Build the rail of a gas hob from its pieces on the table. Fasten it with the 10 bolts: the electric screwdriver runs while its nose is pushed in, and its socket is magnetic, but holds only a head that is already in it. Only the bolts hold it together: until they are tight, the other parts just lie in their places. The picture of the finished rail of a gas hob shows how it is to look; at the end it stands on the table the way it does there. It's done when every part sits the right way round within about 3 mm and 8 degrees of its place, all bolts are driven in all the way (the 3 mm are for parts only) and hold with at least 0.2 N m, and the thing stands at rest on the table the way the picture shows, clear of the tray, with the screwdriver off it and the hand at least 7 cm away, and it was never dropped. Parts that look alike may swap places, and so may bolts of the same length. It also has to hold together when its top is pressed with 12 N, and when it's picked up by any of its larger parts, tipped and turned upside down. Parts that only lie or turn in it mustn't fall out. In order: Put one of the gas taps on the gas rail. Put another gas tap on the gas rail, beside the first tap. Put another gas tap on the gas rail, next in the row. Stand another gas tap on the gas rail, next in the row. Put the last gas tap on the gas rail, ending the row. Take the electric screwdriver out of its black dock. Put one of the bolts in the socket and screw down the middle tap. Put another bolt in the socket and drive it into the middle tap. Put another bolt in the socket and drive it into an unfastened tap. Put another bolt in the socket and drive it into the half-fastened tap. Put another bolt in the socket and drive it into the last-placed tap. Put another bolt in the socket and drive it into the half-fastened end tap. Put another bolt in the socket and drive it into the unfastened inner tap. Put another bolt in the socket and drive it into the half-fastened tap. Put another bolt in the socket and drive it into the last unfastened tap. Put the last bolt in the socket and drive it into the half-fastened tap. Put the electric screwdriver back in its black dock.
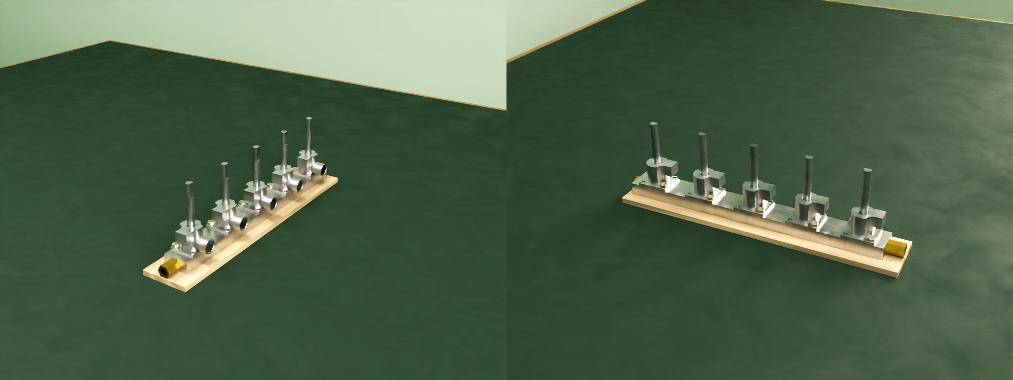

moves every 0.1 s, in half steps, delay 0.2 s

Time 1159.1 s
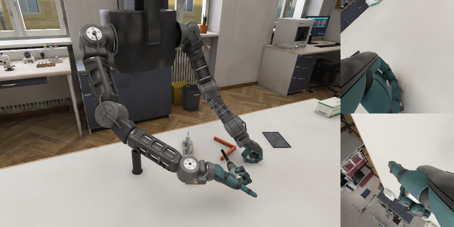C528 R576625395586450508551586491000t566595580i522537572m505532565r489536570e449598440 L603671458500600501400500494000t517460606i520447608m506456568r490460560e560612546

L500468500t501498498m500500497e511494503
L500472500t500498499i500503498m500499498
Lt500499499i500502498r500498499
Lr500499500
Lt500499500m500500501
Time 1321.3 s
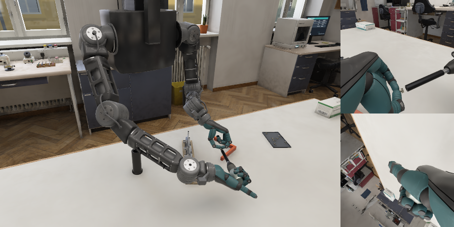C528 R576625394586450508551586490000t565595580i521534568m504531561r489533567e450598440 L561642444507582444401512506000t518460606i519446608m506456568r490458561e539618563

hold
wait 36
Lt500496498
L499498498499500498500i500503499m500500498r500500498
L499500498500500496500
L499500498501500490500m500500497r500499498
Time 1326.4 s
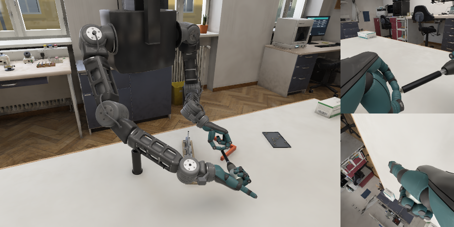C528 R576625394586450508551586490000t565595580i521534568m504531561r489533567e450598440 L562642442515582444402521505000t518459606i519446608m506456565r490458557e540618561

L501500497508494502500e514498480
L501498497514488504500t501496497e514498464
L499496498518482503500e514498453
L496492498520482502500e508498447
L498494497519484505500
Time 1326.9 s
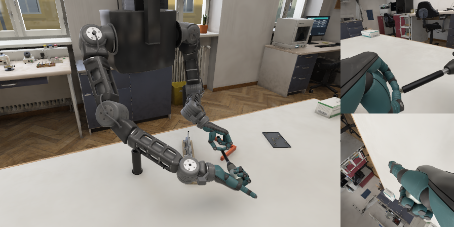C528 R576625394586450508551586490000t565595580i521534568m504531561r489533567e450598440 L562642442517586451402519500000t518459606i519446608m506456565r490458557e543618554

L498496497511492515500e498498473
L501498497503500521500t501496498e518494492
L503498501500504523500e532492500
L503498501499504519500t501496498e532494500
L502500499500502512500
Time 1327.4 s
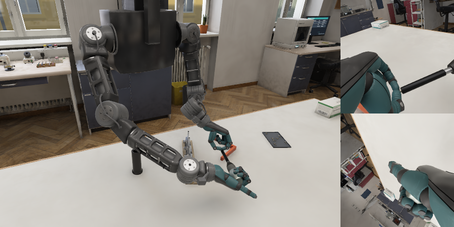C528 R576625394586450508550586491000t565595580i521534568m504531561r489533566e450598440 L561642442510592462401508494000t518460606i519446608m506456565r490457557e546617548

hold
L499498498
hold
hold
hold
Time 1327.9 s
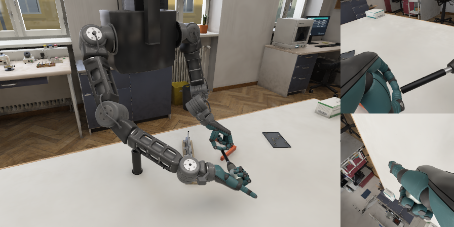C528 R576625394586450508550586491000t565595580i521534568m504531561r489533566e450598440 L561642442503592461400501495000t518460606i519446608m506456565r490457557e548617548

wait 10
Lt501497498i500502499
Lm500500501r500501501
L499500503t500498499m500500502r500501502
R502500499498500501500 L499502510m500500503r500501503
L498504520t500499499i500501499m500500503
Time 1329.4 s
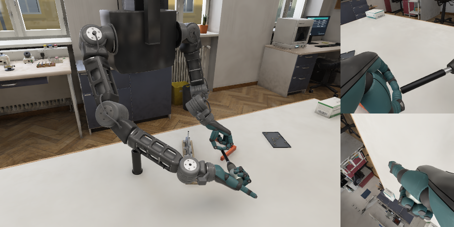C528 R576625394586450508550586491000t565595580i521534568m504530561r489533566e450598440 L561641442503592461400501495000t519460606i519446608m506456566r490458558e548617548

L497504527r500500502
L496504525t499500500m500500502r500500502
L498504520i500501500
L501500497m500500502
hold
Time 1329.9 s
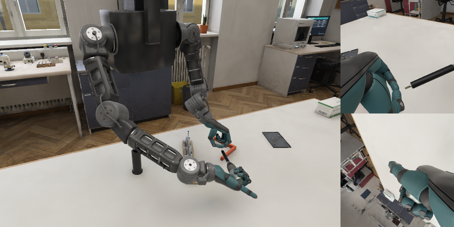C528 R576625394586450508550586490000t565595580i521534568m504531561r489533566e450598440 L560643448503592461400501495000t518460606i519447608m507456569r490459562e548617554

Lr500501501
hold
L501500502
hold
hold
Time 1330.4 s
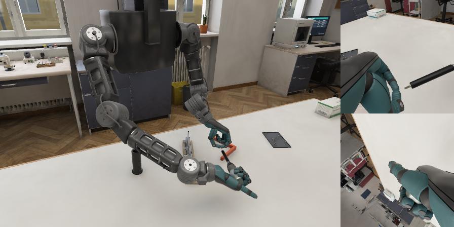C528 R576625394586450508550586490000t565595580i521534568m504531561r489533566e450598440 L561642447503592461400501495000t518460606i519447608m507456570r490460563e548617553

hold
hold
hold
hold
hold
hold
Lm500500501
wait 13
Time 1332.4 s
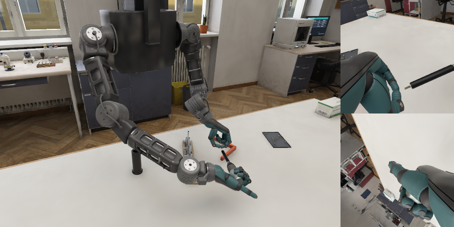C528 R576625394586450508550586490000t565595580i521534568m504531561r489533566e450598440 L561642447503592461400501495000t518460606i519447608m507456571r490460563e548617553

hold
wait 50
L500498500500502500500
L499498503500508500500t500501500i500499500m500500501r500500501
R499496503 L497498506503518501500t500504500i500496500m500500502r500500503
R496490509497498499500 L496496509505532501500t500505500i499495500
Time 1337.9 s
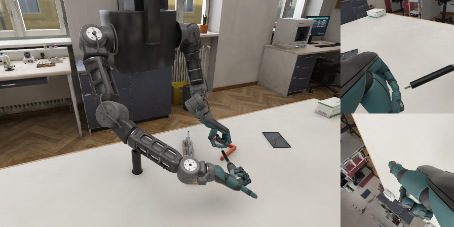C528 R576625394586450508550586490000t565595580i521534568m504531561r489533566e450598440 L560642447502592461400501498000t518460606i519447608m507456571r490460563e549617554

R489478520491494496500 L497494511506544503500m500500502
R480462537484490493500 L496494514506550503500e556478541
R470452552480488489500 L496494514506552503500i500499500
R463446563475484484500 L496494514506552503500
R458446571472482484500 L495492512506554506500
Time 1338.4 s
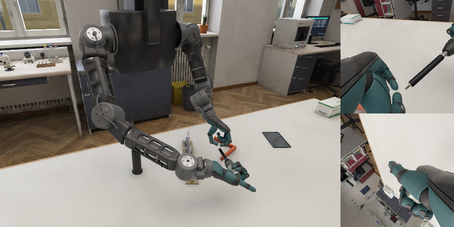C528 R572618402583447519556581484000t565595580i521534568m504531561r489533566e441601440 L559641450486594469407498536001t517465606i518442608m507457574r490460566e560613563

R455450574469482483500 L494490510507554505500
R456454576469482483500e448516514 L494490510506554503500
R455454574468480481500 L494492513506552503500
R454454573468480481500e457508509 L495492515507552505500
R455458574468480481500 L495492512507554505500
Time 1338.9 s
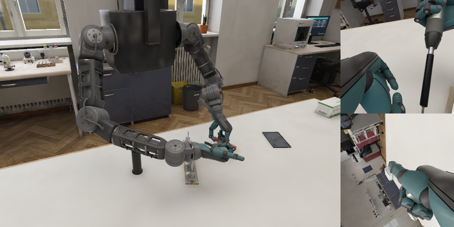C528 R560604423569445547571565473000t565595580i521534568m504531561r489533566e426606443 L556639454472595487436492576001t517465606i518441608m507456574r490460566e575604569

R456462576467480482500 L494492510507554505500
R453466578466480481500e464502509 L494494513507552505500
R451470579467480480500 L494494513507552505500
R451476579466480481500 L494494510506554503500
R454478580466480481500 L494494510506554503500
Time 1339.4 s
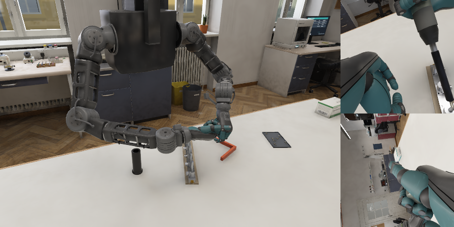C528 R548596443551453572584545470000t565595580i521534568m504531561r489533566e415607446 L555637458467594507475484596001t517465606i518441608m507456574r490460566e586595567

R452480581466478481500e473496502 L493494511507554505500
R451482584466478481500 L491492512507554505500
R450486585464480482500 L489492513506554503500
R451496586464480482500 L489494513506552503500
R451508584467480482500 L489496513508550502500
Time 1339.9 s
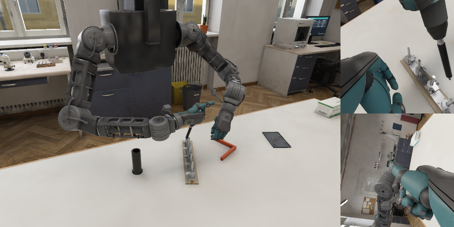C528 R534591466529472592595520476000t565595580i521534568m504531561r489533566e408607448 L553635462473592528524478595001t517465606i518441608m507456574r490460566e590591559

R459522572470482485500 L490496510506544503500
R475534553477486488500e496502505 L492496507504532502500
R493542536483490491500 L496498505503520501500
R507548519
R512544509497498499500
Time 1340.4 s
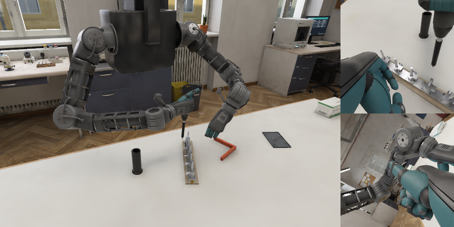C528 R523599486511495599599501489000t565595580i521534568m504531561r489533566e404608451 L551634466484590542560475576001t517465606i518441608m507456574r490460566e590591551

R510532501497498499500
R504518500
hold
hold
hold
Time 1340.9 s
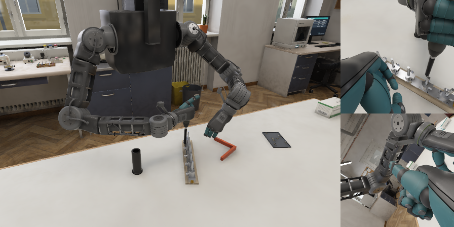C528 R525606487510497599600500490000t565595580i521534568m504531561r489533566e407610453 L551634466485589542560475576001t517465606i518441608m507456574r490460566e590591551

hold
hold
hold
hold
hold
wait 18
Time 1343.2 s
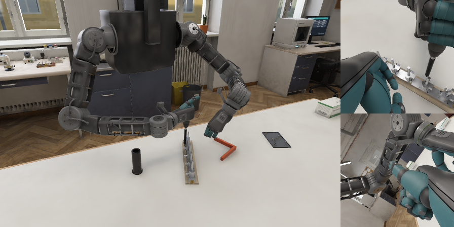C528 R525606487510497599600500490000t565595580i521534568m504531561r489533566e407609453 L551634466485589542560475576001t517465606i518441608m507456574r490460566e590591551

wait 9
R503502498
R508506498496500500500
R513506499494500501500
R514508501495500503500
R513510502495502503500
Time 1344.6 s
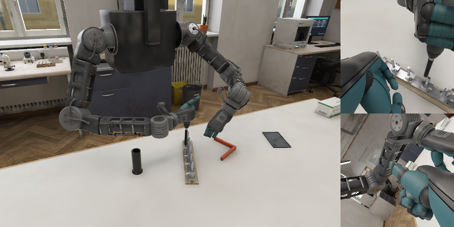C528 R527607487510499600600500490000t565595580i521534568m504531561r489533566e408610452 L551634466485589542560475576001t517465606i518441608m507456574r490460566e590591551

R506512503495502503500
R503512505
R502512503497500502500
R501510502
R500510500
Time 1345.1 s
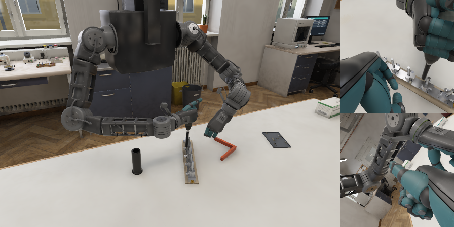C528 R528611488511502599599502489000t565595580i521534568m504531561r489533566e410610452 L551634466485589542560475576001t517465606i518441608m507456574r490460566e590591551

R499510503
R502506503
R505504504
R504504502
R501504502
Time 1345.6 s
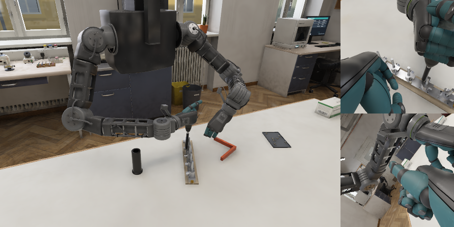C528 R529613489511502599599502489000t565595580i521534568m504531561r489533566e410610453 L551634466485589542560475576001t517465606i518441608m507456574r490460566e590591551

R500504500
R500504500
R500504500
R500504500
hold
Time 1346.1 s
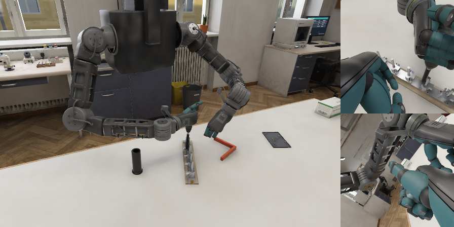C528 R529614489511502599599502489000t565595580i521534568m504531561r489533566e410611454 L551634466485589542560475576001t517465606i518441608m507456574r490460566e590591551

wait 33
R499500498
R497500495502500499500
R495500491502500496500
R495502491502500496500
R494502494502498496500
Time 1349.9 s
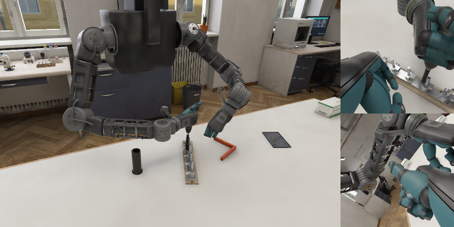C528 R528615488511501599599501489000t565596580i521534568m504531561r489533566e410611454 L551634466485589542560475576001t517465606i518441608m507456574r490460566e590591551

R498504497
R501508497
R502508499
R499510498
R499510498r500502494
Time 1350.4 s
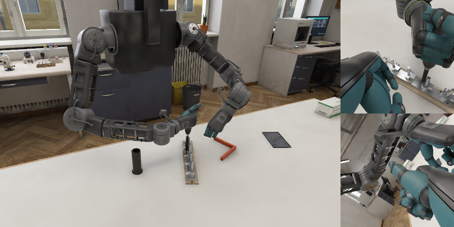C528 R528616487510499600600500490000t565595580i521534568m505531561r489533566e410611455 L551634466485589542560475576001t517465606i518441608m507456574r490460566e590591551

R499510498
Ri501502494
R500508500
hold
hold
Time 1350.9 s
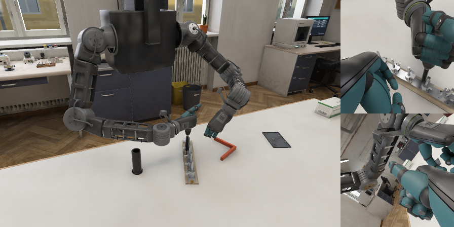C528 R528616487510500600600499490000t565595580i522534568m505531561r489533566e410611455 L551634466485589542560475576001t517465606i518441608m507456574r490460566e590591551

hold
R500508500
hold
R499508498
R499508498
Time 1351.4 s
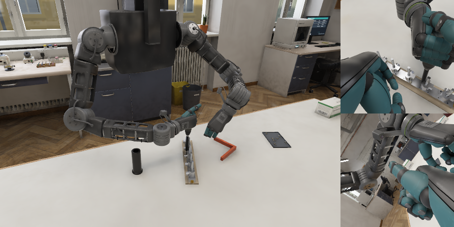C528 R528617487510500600600500490000t565595580i522534567m505531561r489533566e411611455 L551634466485589542560475576001t517465606i518441608m507456574r490460566e590591551

hold
hold
R497508499
hold
R499508498
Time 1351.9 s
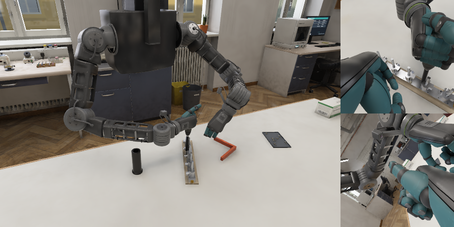C528 R528617487510500600600500490000t565595580i522534567m505531561r489533566e410611455 L551634466485589542560475576001t517465606i518441608m507456574r490460566e590591551

hold
hold
hold
hold
R499508498
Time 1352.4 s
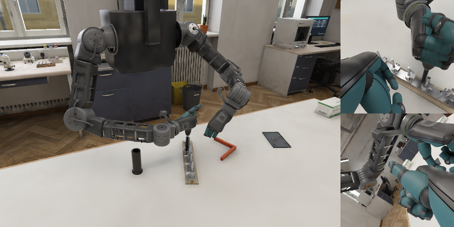C528 R528617487510500600600499490000t565595580i522534567m505531561r489533566e411611455 L551634466485589542560475576001t517465606i518441608m507456574r490460566e590591551

hold
R499508498
hold
hold
R500508500
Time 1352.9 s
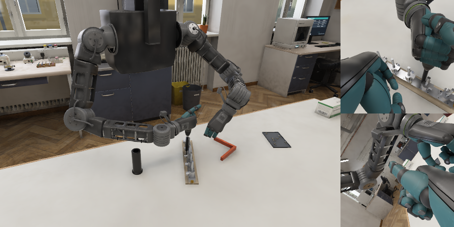C528 R528617487510500600600499490000t565595580i522534567m505531561r489533566e411612456 L551634466485589542560475576001t517465606i518441608m507456574r490460566e590591551

hold
hold
Ri500502494
hold
hold
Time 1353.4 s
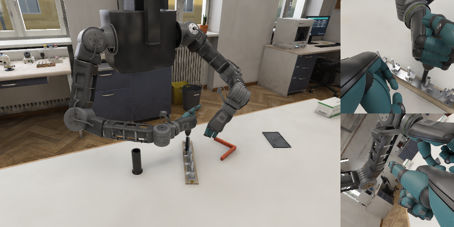C528 R528618487509500600600499491000t565595580i522534567m505530561r489532566e411612456 L551634466485589542560475576001t517465606i518441608m507456574r490460566e590591551

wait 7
R499506498
R499504498
R499500498
R499496498501498502500
R499494498501496502500
R497494499502496499500
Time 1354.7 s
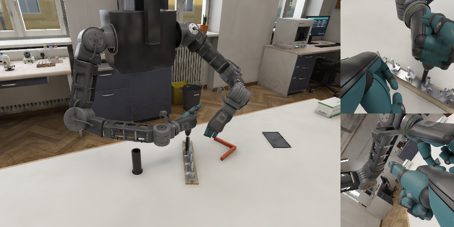C528 R528617487510500600600500490000t565595580i522534567m505530561r489532566e411611455 L551634466485589542560475576001t517465606i518441608m507456574r490460566e590591551

R497494499500496500500
R498494501
R500494500
hold
hold
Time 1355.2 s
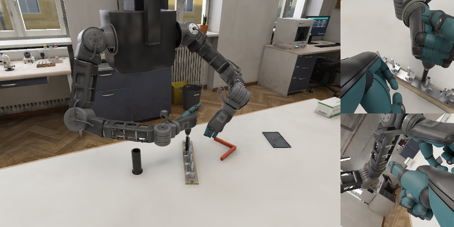C528 R527616487507499600600500493000t565595580i522534567m505531561r489532566e411611454 L551634466485589542560475576001t517465606i518441608m507456574r490460566e590591551

hold
R500500500
hold
hold
hold
hold
R500500500499500498500
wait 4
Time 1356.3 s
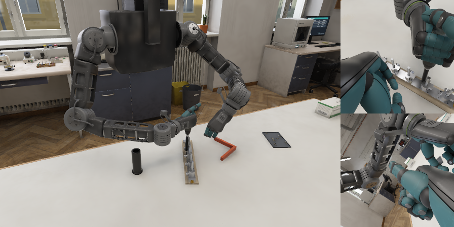C528 R527616487507499600600500493000t565595580i522534567m505531561r489532566e411611455 L551634466485589542560475576001t517465606i518441608m507456574r490460566e590591551

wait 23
R500496500 L504500502500498500500
R499490498 L516502507499494498500
R499482498e495492487 L532508516497486495500
R500468500498502501500 L555514531498474492500
R498454501498504501500 L571516542496464489500
R491440501500504500500 L582520550493460488500
R488434495503506501500 L588522548493458488500
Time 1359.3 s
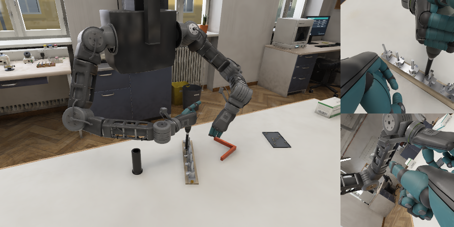C528 R527609487508499600600500492000t565595580i522534567m505531561r489532566e409610452 L561637472483591537544473586001t517465606i518441608m507456574r490460566e593587563

R492436479506508506500 L590524543493458488500
R505446460511510512500 L590524540492458486500
R525464439522514518500 L590524540492458486500
R540480426526516522500 L591522542494458485500
R548492419530518524500e521492476 L592524544494458485500
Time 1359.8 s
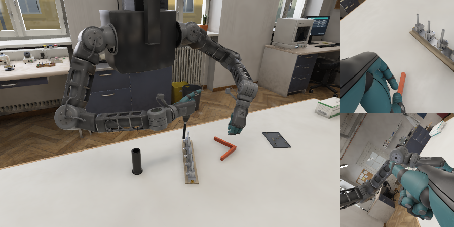C528 R527595481515493599599507485000t565595580i522534567m505531561r489532566e406606447 L583642482482595524508477597001t517465606i518441608m507456574r490460566e596574584

R546500416530520524500 L591528542492458486500e505446536
R545508414532522523500 L588530544492458486500
R547512413532522523500 L585528548492458486500
R549520416532520523500 L586526545492458486500
R550522418534522522500 L588524540492456486500
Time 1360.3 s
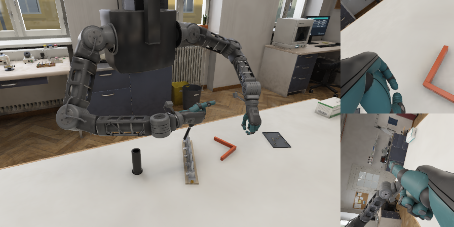C528 R540593458536471588590534474000t565595580i522534567m505531561r489532566e412604443 L607650493487598512467485593001t517465606i518441608m507456574r490460566e597561593

R548526419533522520500e530496485 L590524540494456485500
R548526419533522520500 L592524546495458487500
R548528419533522520500 L588524544493458488500
R547532422532522519500 L585526543492456486500
R545536426531522517500 L583528547494456485500
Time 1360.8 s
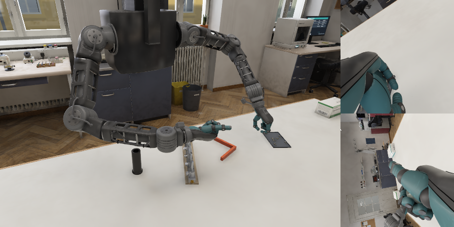C528 R553599435559455567576558473000t565595580i522534567m505531561r489532566e422604440 L632656505496600502433496574001t517465606i518441608m507456574r490460566e595560597

R541538428531522517500 L582528550494458485500
R542538429531522517500 L582526545494460485500
R543540431531522514500 L573522539495464487500
R545546430530522513500e554486494 L556516525495474491500
R544550433529520514500 L537510516497484495500
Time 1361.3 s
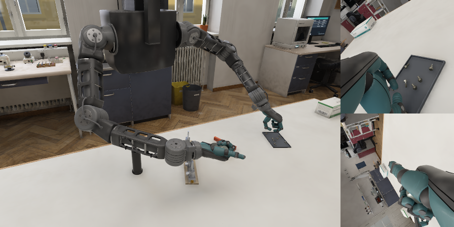C528 R566609414576449540562576479000t565595580i522534567m505531561r489532566e434602439 L655663517509599496410510543001t517465606i518441608m507456574r490460566e589573598

R539550440526520513500 L517504506
R533548449522518510500
R521540465516512507500 L500500500500498500500
R513526479510508506500
R507510489
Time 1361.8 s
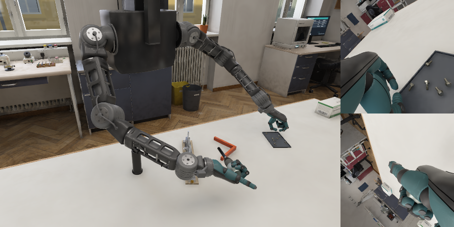C528 R576623397585449514552585488000t565595580i522534567m505531561r489532566e450599440 L661665520513599496407514533001t517465606i518441608m507456574r490460566e587577597

hold
R500500500
R500500500501500502500
hold
hold
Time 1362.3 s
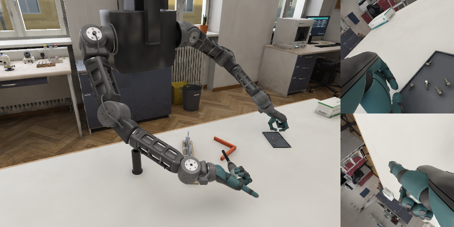C528 R577625395586450510551586489000t565595580i522534567m505531561r489532566e451598441 L661665520513599496406514533001t517465606i518441608m507456574r490460566e587577597

R500498500501500502500
hold
R502500499503500501500
R502500499
hold
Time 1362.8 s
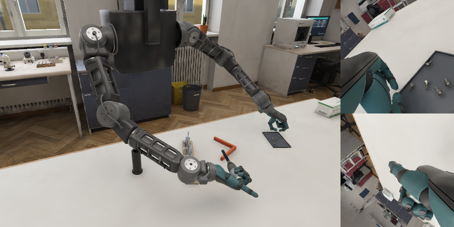C528 R577625395586451510550586490000t565595580i522534567m505531561r489532566e451598440 L661665520513599496406513533001t517465606i518441608m507456574r490460566e587577597

hold
hold
hold
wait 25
L499498498500494500500
L497498495500484500500
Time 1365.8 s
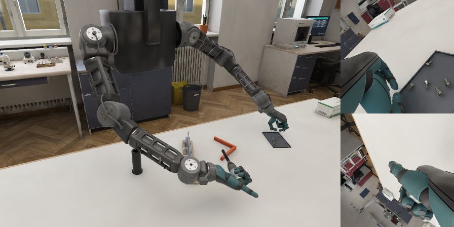C528 R577625395586450510550586490000t565595580i522534567m505531561r489532566e451598440 L661665520513599496406514533001t517465606i518441608m507456574r490460566e587577597

L492498491499472503500e494522485
L489500488499462505500
L489500488499454505500
L486498487499448505500
L485498486499448505500
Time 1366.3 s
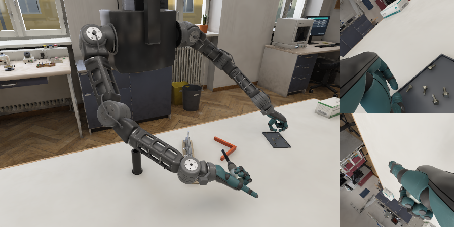C528 R577625395586450510550586490000t565595580i522534567m505531561r489532566e451598441 L659664518510599498401510500001t517465606i518441608m507456574r490460566e585584592

L486500487500448507500
L487500489500448507500
L484500488499448505500
L483500487500448504500e495528443
L485500486500450504500
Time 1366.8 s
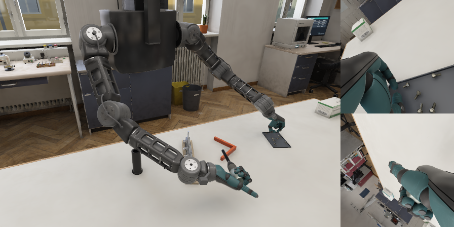C528 R577625395586450510550586490000t565595580i522534567m505531561r489532566e451598441 L655664515505600500410505457001t517465606i518441608m507456574r490460566e581596579

L486500487499452505500
L485500490499456505500
L490500494500468504500
L495500496502480503500
L499502498501490502500
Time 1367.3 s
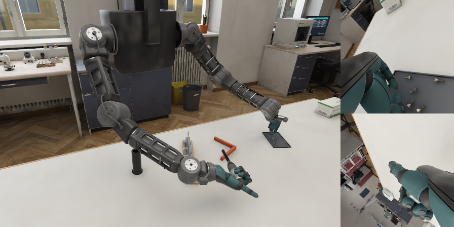C528 R577625395586450510550586490000t565595580i522534567m505531561r489532566e451598441 L651664512501600500434500425001t517465606i518441608m507456574r490460566e580601565

L499500498
hold
L500500500500500500500
hold
hold
L500500500
